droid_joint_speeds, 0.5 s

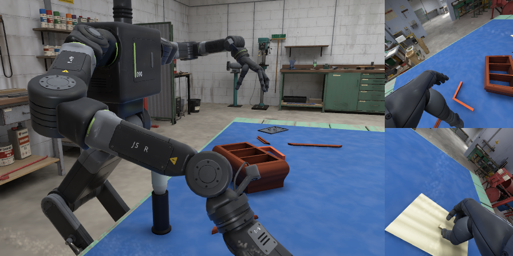R joints 52 59 -65 64 54 -40 37, 558 -523 32, 0 0 -100, 93 -36 0, 12, tips 15 27 125, 16 66 125, 6 44 75, -10 40 66, -22 39 60. L joints 62 91 -55 122 92 -55 26, 392 331 276, -5 -25 -97, -98 18 0, 96, tips 15 12 123, 21 -106 124, 4 -106 125, -13 -107 122, -28 -104 102. Torso joints 312. Base. Camera 571 -902 401, -33 91 -24, 94 34 -1

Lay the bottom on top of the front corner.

[-0.01, -0.01, 0.00, -0.02, 0.00, 0.01, 0.00, 0.87, 0.000, 0.000, 0.000, 0.000, 0.000, 0.000, 0.000, 0.000, 0.000, 0.000, 0.000, 0.000, 0.000, 0.000, 0.000, 0.00, 0.00, 0.00, 0.00, 0.00, 0.00, 0.00, 0.00, 0.000, 0.000, 0.000, 0.000, 0.000, 0.000, 0.000, 0.000, 0.000, 0.000, 0.000, 0.000, 0.000, 0.000, 0.000, 0.000, 0.000, 0.000, 0.000]
